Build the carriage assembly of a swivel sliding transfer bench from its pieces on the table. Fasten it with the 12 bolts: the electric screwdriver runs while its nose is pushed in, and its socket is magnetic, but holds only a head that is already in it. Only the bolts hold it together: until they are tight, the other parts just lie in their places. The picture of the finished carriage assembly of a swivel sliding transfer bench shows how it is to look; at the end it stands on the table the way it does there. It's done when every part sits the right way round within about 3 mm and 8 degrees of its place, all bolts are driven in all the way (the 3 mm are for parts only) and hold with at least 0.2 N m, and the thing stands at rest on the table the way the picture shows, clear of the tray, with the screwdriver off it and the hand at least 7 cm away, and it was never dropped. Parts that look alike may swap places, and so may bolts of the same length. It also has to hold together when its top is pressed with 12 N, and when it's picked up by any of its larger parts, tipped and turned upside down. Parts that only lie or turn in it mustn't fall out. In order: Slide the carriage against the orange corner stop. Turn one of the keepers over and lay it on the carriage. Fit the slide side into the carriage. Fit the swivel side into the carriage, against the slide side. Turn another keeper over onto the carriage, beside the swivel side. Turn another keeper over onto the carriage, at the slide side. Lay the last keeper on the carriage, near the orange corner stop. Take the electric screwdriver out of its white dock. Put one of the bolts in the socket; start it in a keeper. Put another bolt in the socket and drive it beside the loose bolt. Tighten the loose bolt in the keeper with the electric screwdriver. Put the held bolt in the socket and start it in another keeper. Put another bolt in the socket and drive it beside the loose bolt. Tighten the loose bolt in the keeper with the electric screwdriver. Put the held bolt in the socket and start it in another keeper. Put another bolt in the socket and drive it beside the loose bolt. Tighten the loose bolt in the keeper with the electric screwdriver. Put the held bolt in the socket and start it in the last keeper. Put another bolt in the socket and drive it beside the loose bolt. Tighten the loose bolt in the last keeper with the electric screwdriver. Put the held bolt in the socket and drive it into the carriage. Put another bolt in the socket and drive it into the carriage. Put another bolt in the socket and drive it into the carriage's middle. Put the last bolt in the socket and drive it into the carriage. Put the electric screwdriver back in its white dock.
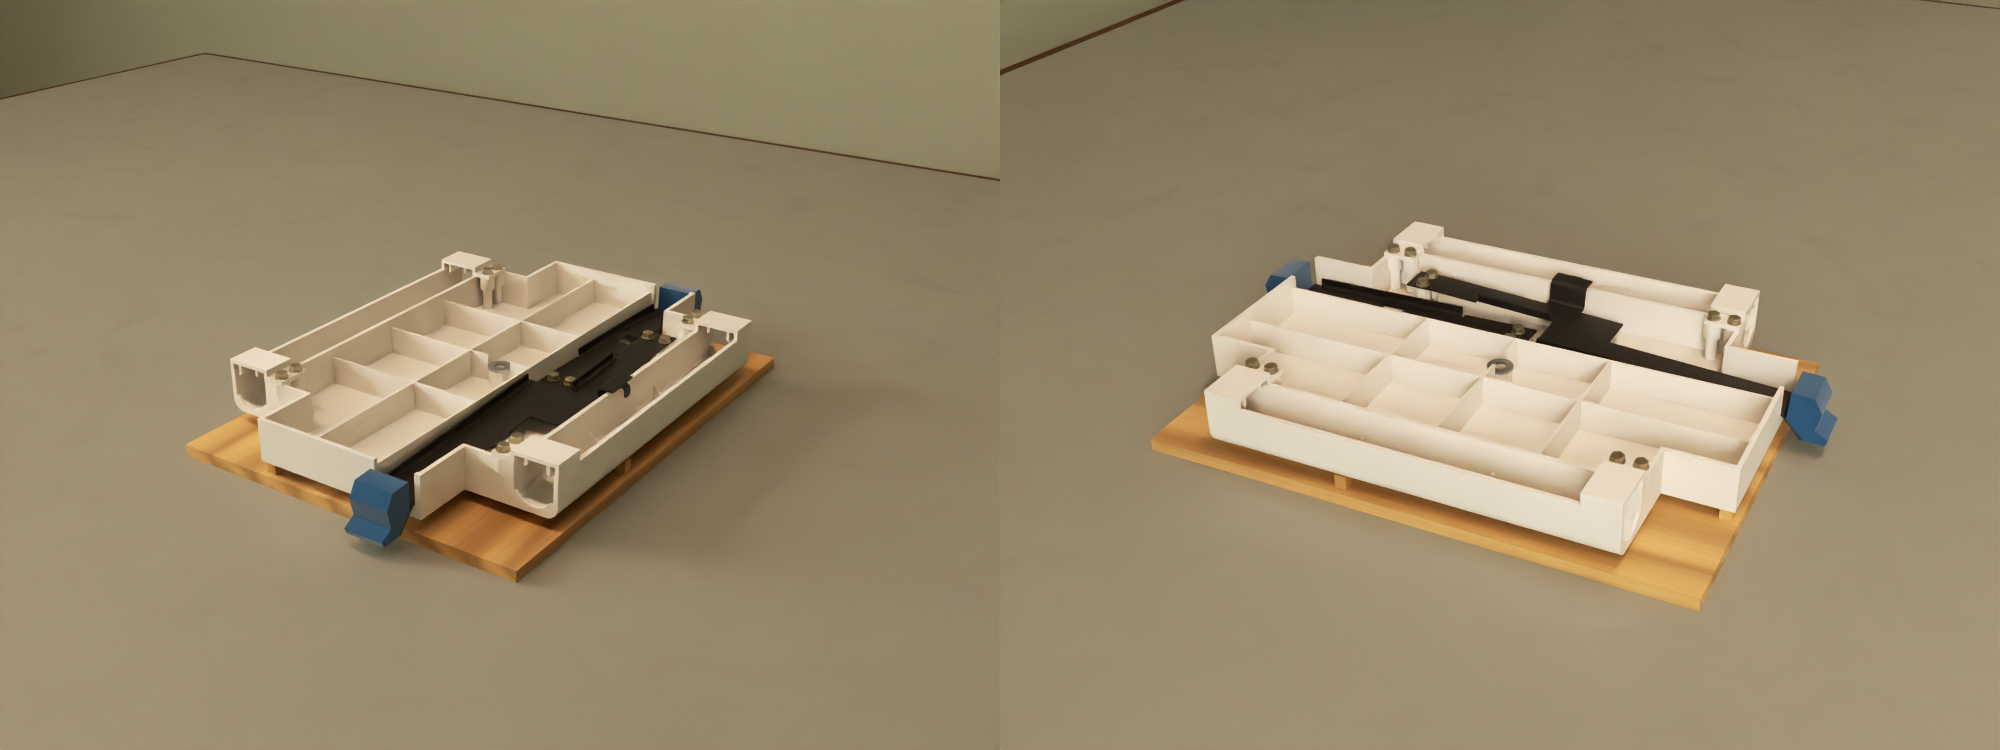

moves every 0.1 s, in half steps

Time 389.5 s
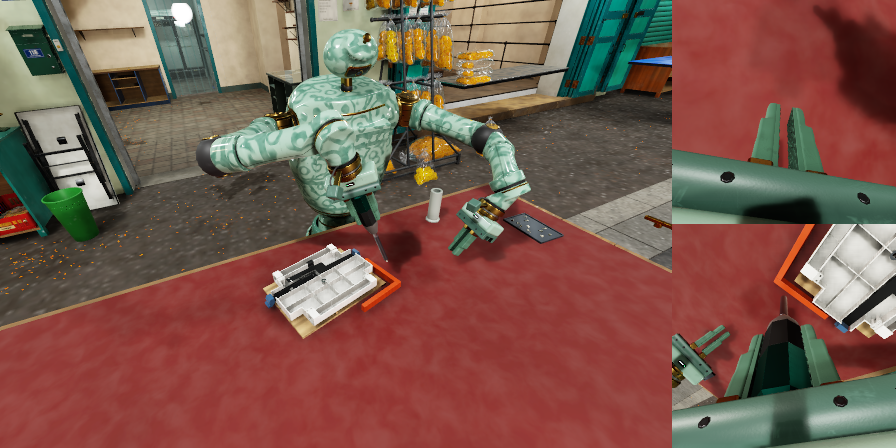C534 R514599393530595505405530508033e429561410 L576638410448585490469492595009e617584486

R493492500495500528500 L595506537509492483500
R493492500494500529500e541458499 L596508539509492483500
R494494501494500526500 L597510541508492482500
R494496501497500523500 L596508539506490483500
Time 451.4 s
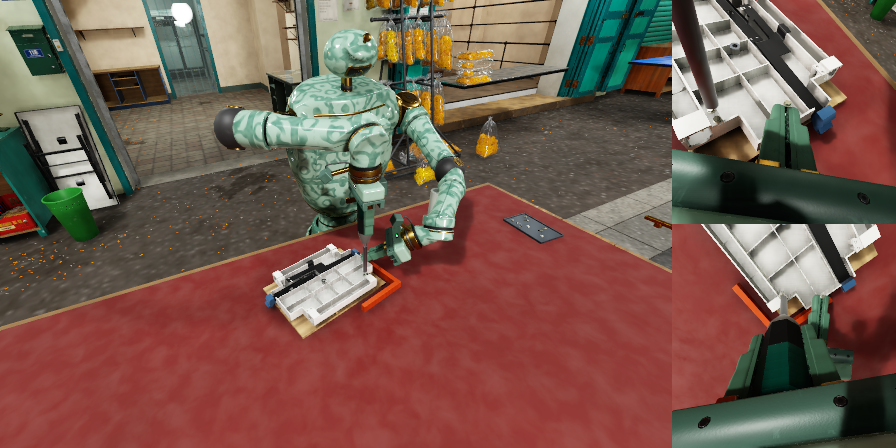C534 R513605393500600502473498596034e442547411 L511640408413548507507498600002e585605471

R494506497
R497508499
R500508500
R500506500
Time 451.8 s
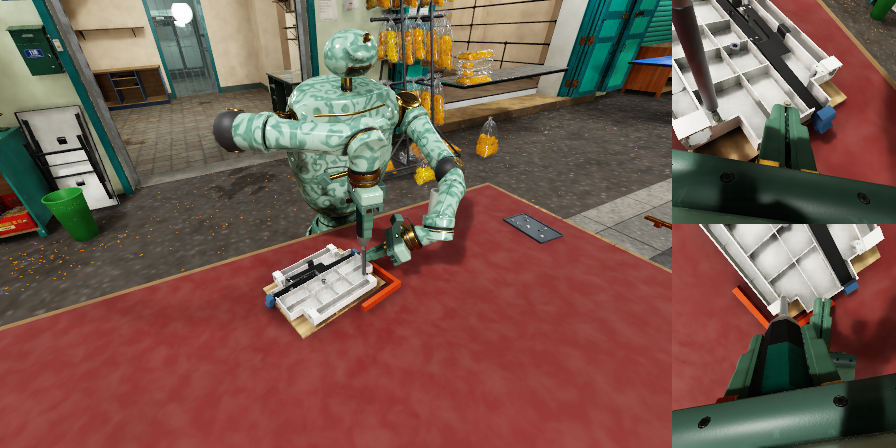C534 R513607393500600502473498596034e441548411 L511640408413548507507498600002e585605471

R500506500
R498508501
R498510501
R500510500
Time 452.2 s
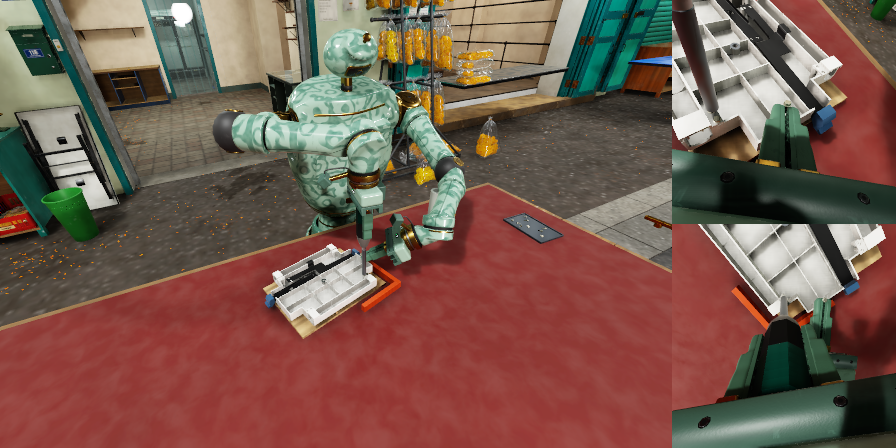C534 R513608393500600501473499596034e441549411 L511640408413548507507498600002e585605471

R500510500
hold
hold
hold
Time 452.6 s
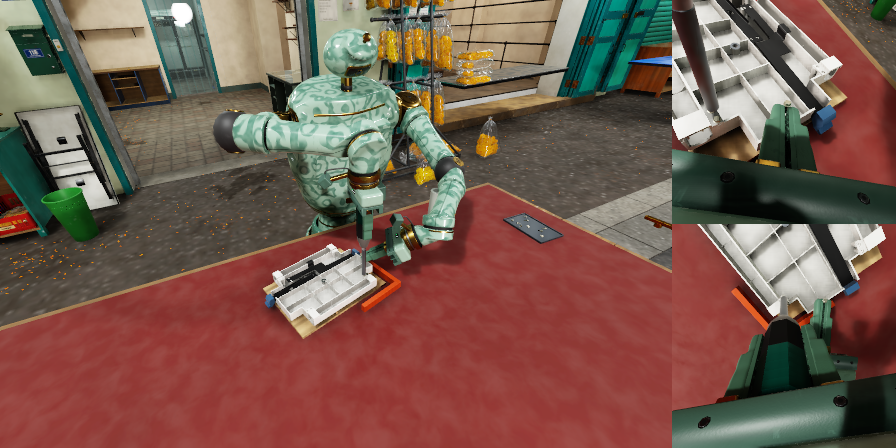C534 R513608393500600502473498596034e441549411 L511640408413548507507498600002e585605471

R500508500
R497510499
L498512501
R499512503
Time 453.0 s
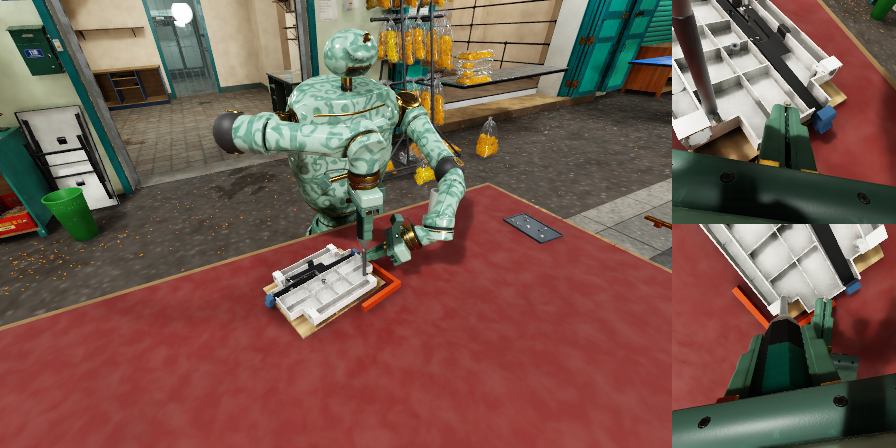C534 R513609393500600501473499596033e441549410 L511640408413548507507498600002e585605471

R500508500
hold
R498508501
hold
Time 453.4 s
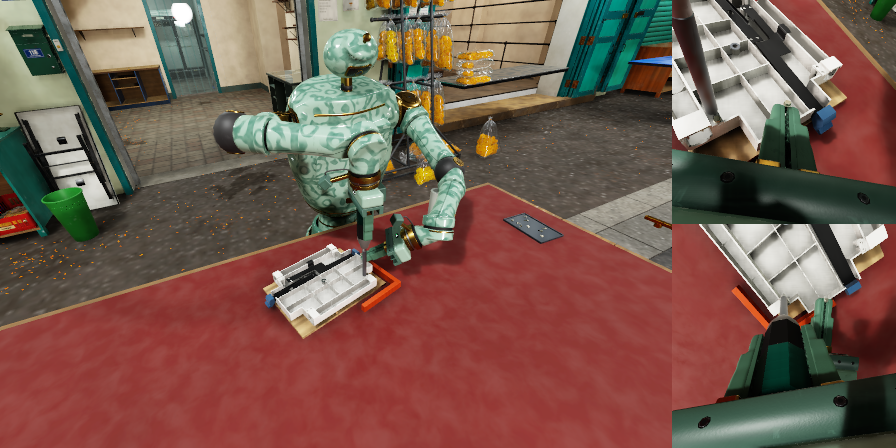C534 R513609393500600501473499596033e441549410 L511640408413548507507498600002e585605471

hold
hold
hold
hold
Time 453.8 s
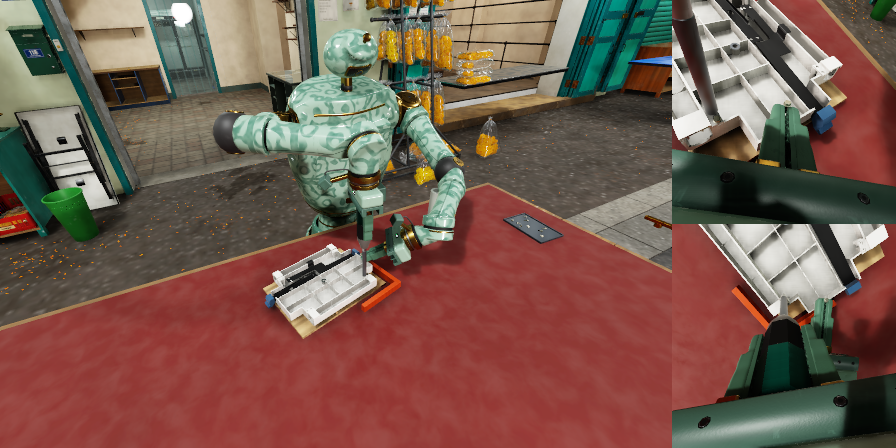C534 R513609393500600501473499596033e441549410 L511640408413548507507498600002e585605471

hold
hold
hold
hold
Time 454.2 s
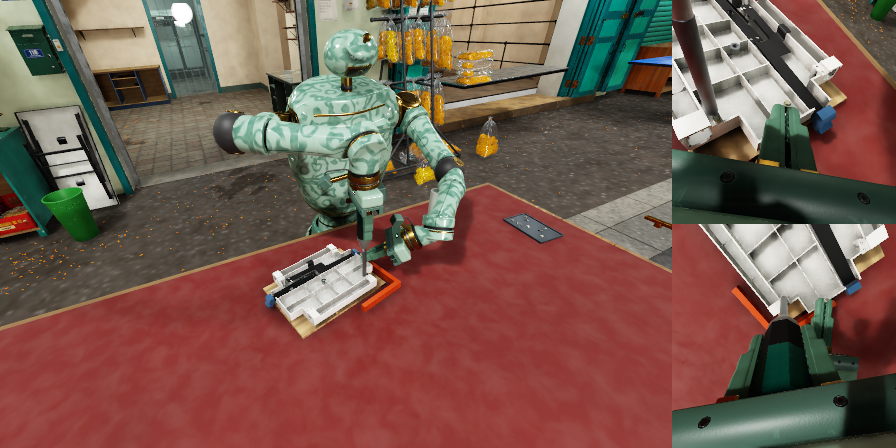C534 R513609393500600501473499596033e441549410 L511640408413548507507498600002e585605471

hold
hold
hold
hold
